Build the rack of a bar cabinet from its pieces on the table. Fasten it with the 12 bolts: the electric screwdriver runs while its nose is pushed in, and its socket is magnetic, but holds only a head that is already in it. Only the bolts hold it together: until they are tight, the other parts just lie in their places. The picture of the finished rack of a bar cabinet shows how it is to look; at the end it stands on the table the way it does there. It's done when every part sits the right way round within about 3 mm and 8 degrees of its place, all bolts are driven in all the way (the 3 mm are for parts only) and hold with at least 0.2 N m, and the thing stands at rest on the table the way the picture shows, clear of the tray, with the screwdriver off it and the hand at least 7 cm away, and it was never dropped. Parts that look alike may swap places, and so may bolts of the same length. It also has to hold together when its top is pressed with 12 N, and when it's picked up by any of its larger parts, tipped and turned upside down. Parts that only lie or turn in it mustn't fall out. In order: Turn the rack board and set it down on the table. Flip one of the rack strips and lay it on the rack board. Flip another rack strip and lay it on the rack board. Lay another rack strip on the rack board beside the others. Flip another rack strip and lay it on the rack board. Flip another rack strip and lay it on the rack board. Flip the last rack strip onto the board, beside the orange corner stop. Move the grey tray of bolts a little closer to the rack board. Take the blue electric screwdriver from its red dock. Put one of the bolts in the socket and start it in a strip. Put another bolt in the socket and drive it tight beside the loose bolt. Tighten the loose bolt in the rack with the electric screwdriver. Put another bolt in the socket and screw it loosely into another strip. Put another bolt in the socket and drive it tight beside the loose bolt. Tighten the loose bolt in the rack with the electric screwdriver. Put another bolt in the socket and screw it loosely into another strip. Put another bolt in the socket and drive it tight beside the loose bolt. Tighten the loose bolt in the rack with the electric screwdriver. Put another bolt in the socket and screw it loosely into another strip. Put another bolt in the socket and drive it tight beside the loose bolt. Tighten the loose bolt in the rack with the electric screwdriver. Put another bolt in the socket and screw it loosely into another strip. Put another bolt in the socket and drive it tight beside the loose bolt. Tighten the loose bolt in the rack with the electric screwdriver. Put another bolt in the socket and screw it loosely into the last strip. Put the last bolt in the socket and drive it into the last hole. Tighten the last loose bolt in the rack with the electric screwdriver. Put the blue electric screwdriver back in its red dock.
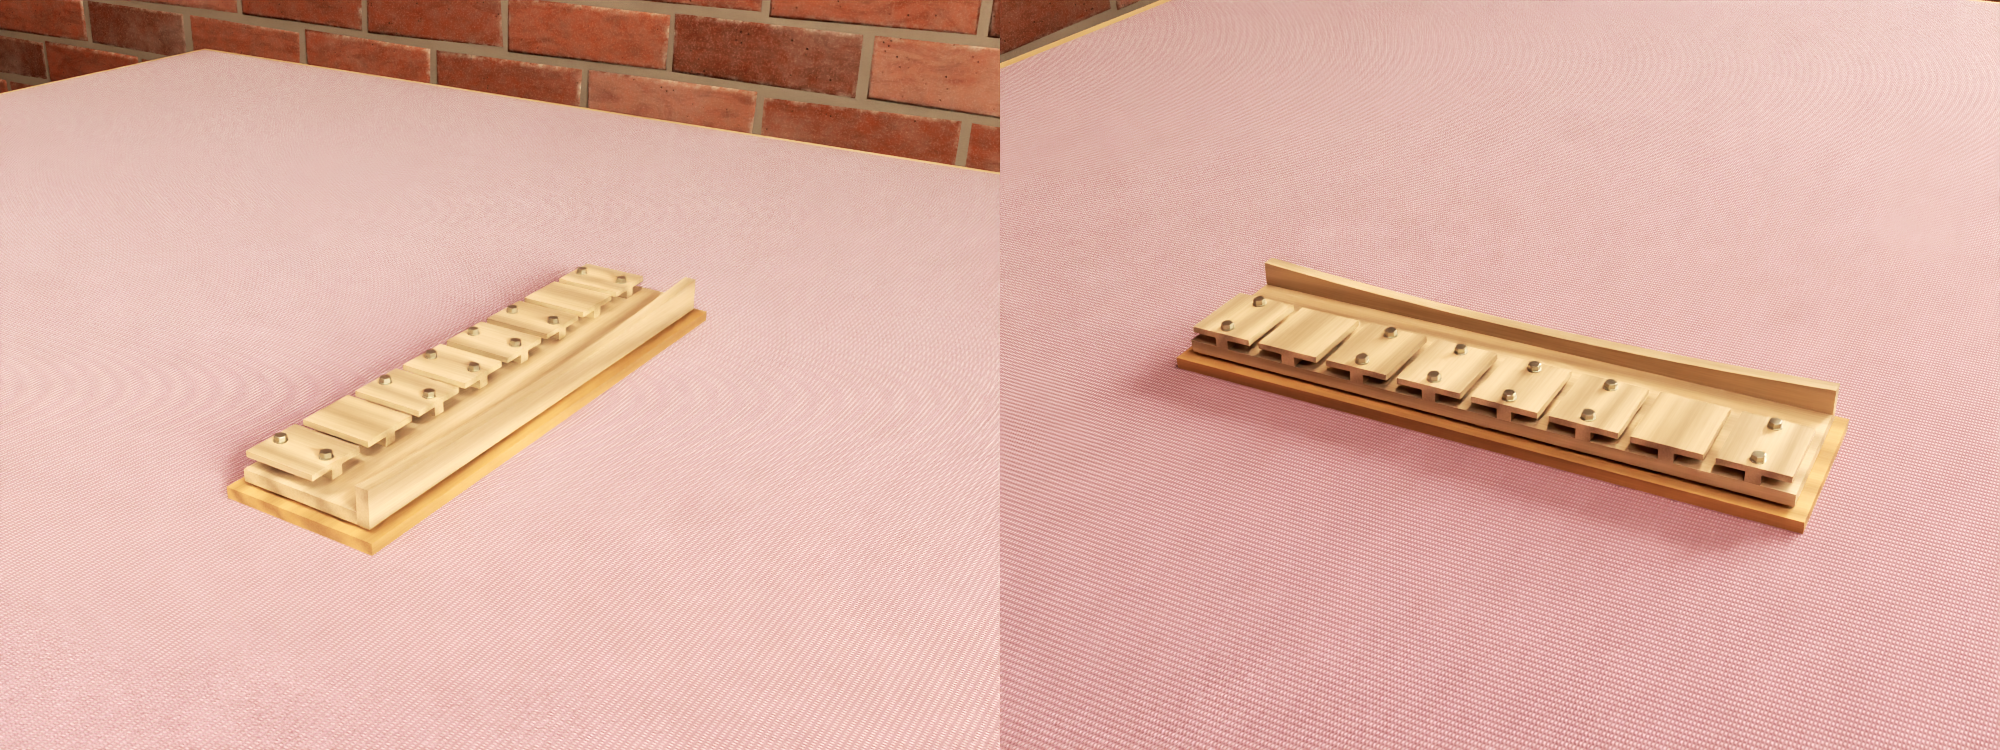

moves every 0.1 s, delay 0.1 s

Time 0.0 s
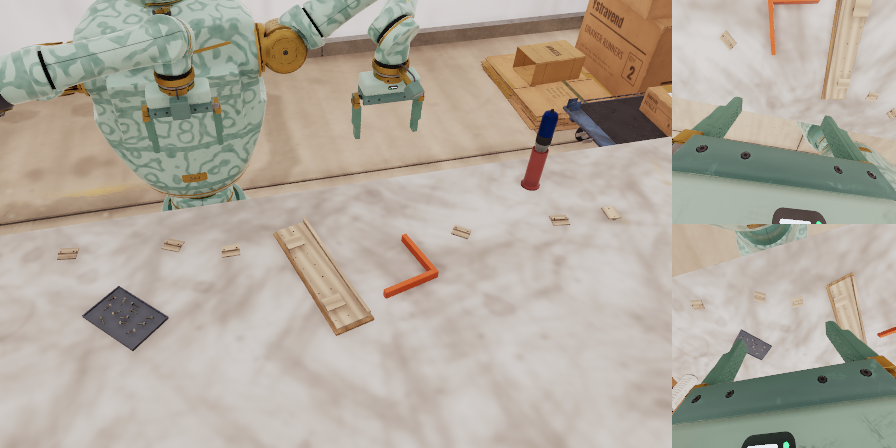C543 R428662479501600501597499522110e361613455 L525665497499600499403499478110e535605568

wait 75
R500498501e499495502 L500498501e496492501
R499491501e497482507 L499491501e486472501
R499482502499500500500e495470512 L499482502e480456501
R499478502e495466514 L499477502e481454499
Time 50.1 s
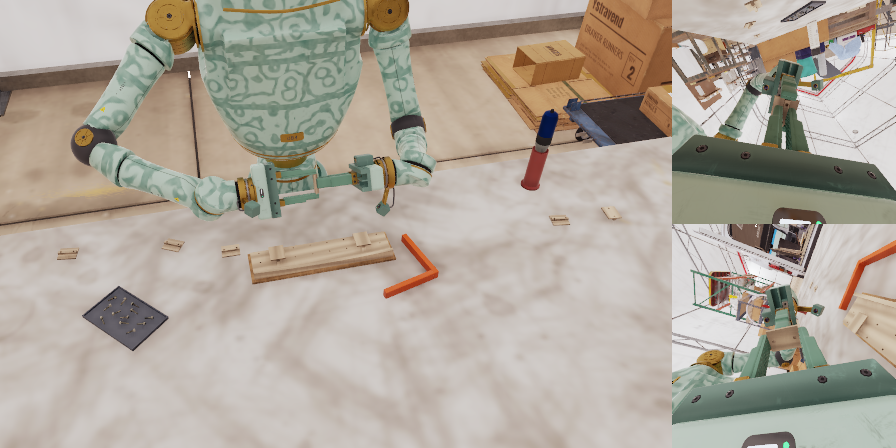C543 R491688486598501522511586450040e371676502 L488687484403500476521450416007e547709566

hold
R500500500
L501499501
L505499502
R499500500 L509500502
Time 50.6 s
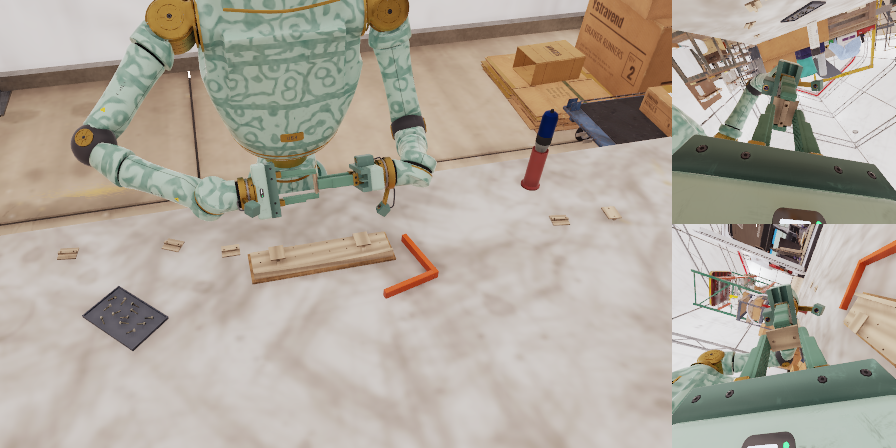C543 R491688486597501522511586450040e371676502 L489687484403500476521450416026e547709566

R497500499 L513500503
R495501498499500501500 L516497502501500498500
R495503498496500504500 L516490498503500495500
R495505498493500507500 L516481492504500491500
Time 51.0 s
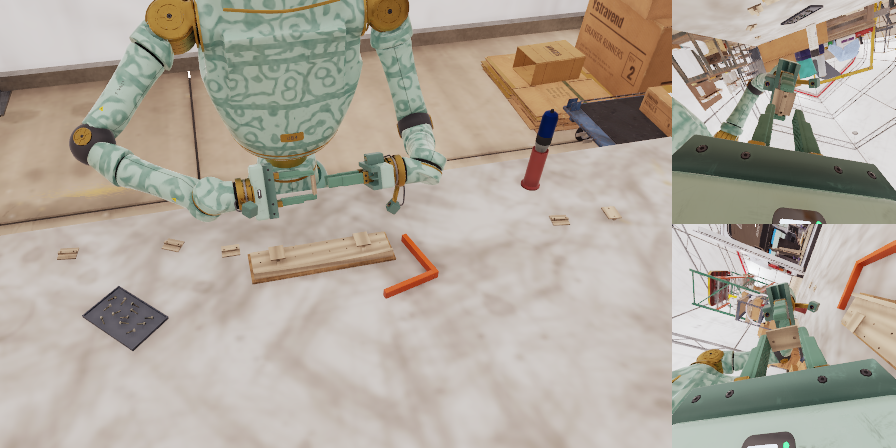C543 R489689485598502522510585449040e371675502 L495687485403502476520450416026e551708567

R493507497490499510500 L519471487506500487500e533477472
R491510496487498512500 L524465483508499484500
R491511496486498513500 L527464482508499483500
R490510496487498514500 L527465483508499484500
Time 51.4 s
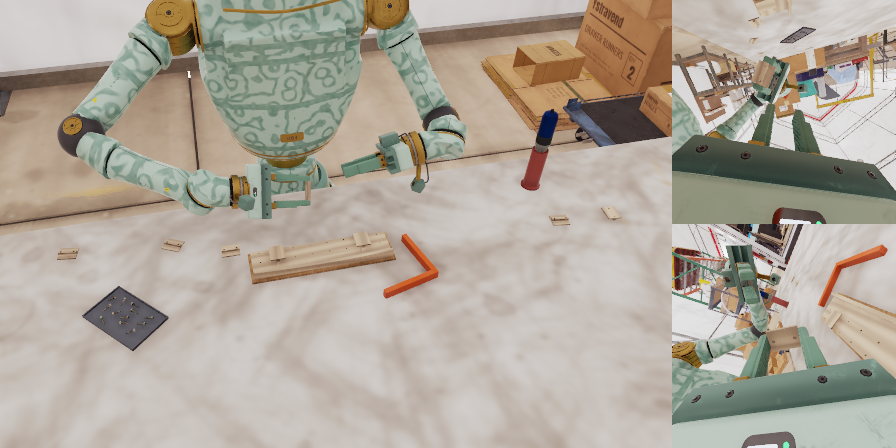C543 R486692484596518522500578437040e368668499 L502676480405521477512455412026e566698556

R489510495487497514500 L527463483508499483500
R489510495487496513500 L526463482507498483500e523446467
R489510495487495514500 L528462482507498483500
R489509495488495514500 L528463483507498483500
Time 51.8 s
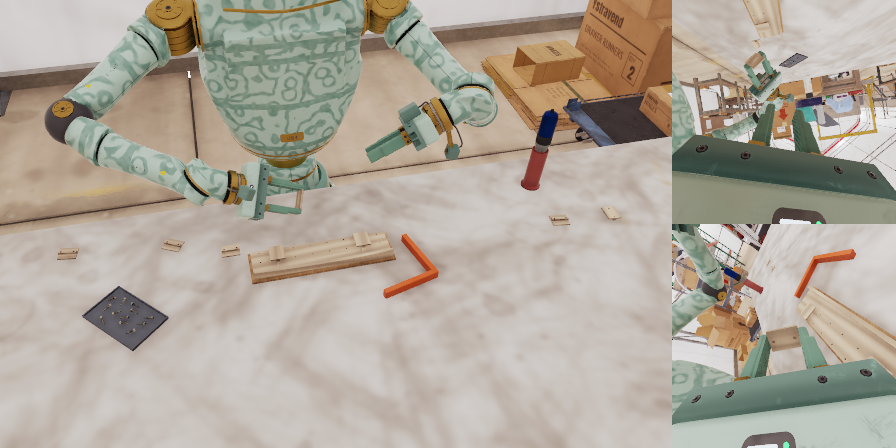C543 R481697481588543520488561421040e367656495 L515659471415549480502465406026e580675541

R489509495488495514500 L528462484507497482500
R489509495488494514500 L528463484507497482500e500442477
R488509494488493514500 L530463483506497483500
R488509494489493514500e509475492 L533466484506497483500e494437487
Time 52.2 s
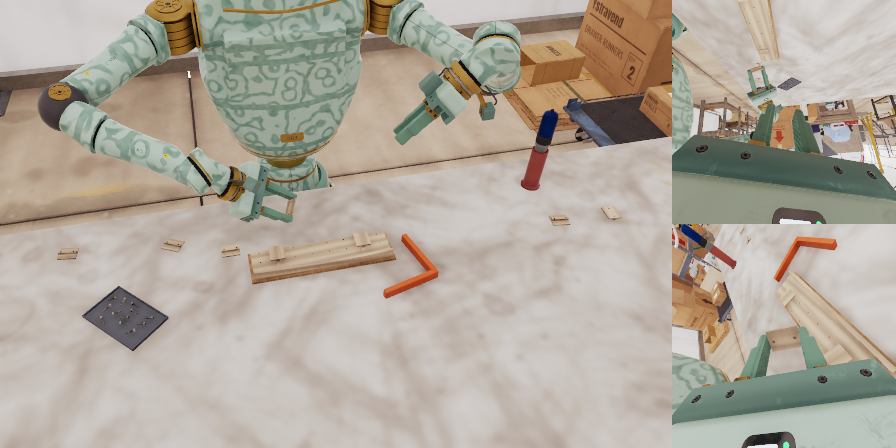C543 R476702479576563517485542411040e368646491 L528644463432571484498476403026e583649530

R488509495489493514500 L539471488506497482500e494435495
R488509495490493514500 L546477492506496482500e493440501
R488509495490492514500 L551485496505496482500e492449504
R488508495491492514500 L553492499505497482500
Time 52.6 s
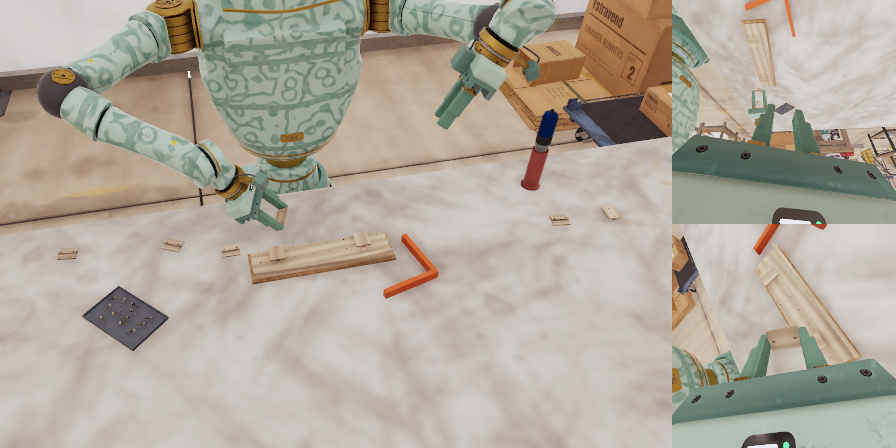C543 R471707476559579513488525404040e373636488 L546633458453588489498486401026e580622527

R488508496491491515500 L555498504505497481500e492472503
R487510496491491515500e515487492 L555507506505496481500
R488507495492491515500 L555508507505496481500e498487504
R487508495493491515500e517488492 L555512507505496482500
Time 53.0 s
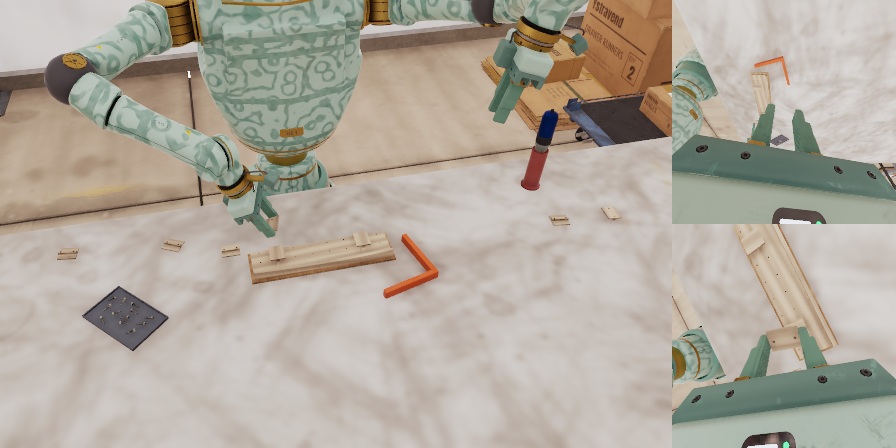C543 R465711474539592508497510401040e380628485 L571633460479597494501494400026e577610528

R488504494493490514500 L553506508504497484500
R487509497494490515500 L552512508504498487500
R489505494494490515500 L550511506502500492500
R488508496495490515500 L547519510
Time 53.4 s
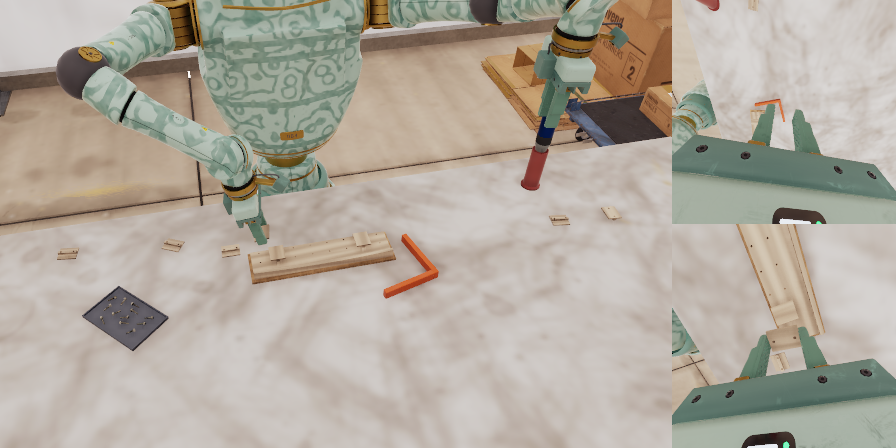C543 R459714471518598503511501401040e388623483 L594636463499600499505499400026e576609528

R487508495496491513500 L544525514
R488512495497494510500e512504496 L540531516
R492518496 L533535517e530522522
R496520498500499502500 L527538518
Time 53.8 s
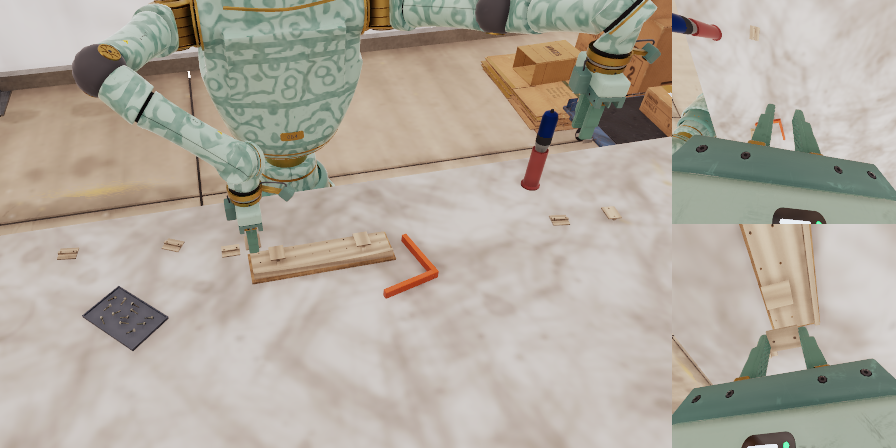C543 R454719469501600499522499402040e396621481 L612648469500600499505499400026e580614529

R497514499 L522543521
R500507501 L517543522499500500500e527529531
R500504502 L515545523
L515545522
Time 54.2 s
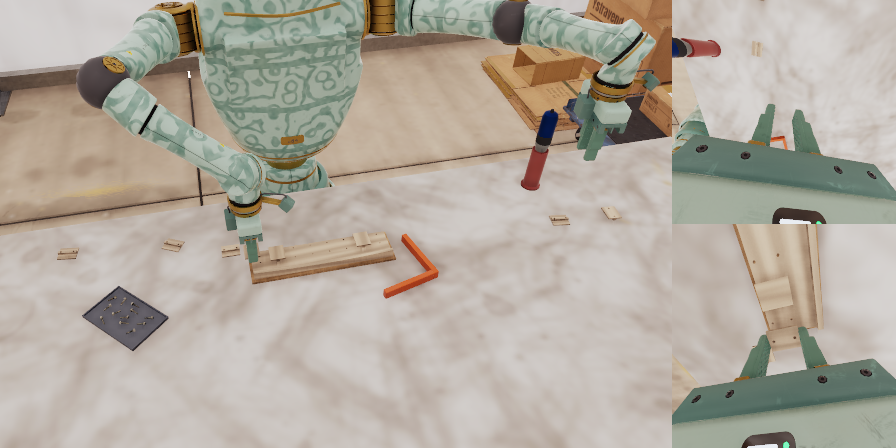C543 R453724468499600500522500403040e396626480 L621664477500600499504499400026e593625542

L515546521
L516542520
L515541522
L514541522
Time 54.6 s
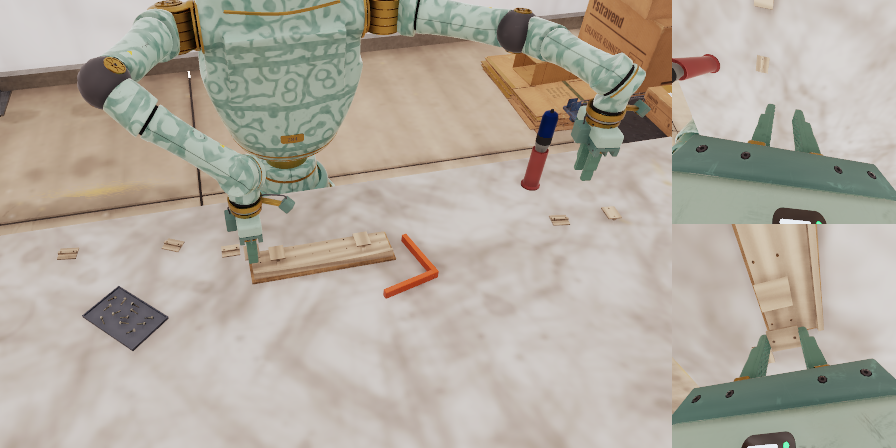C543 R453725468500600499522499403040e397626480 L628686487501600499505499400026e599635553

L514544522
L514545521
L514544521
L513542520
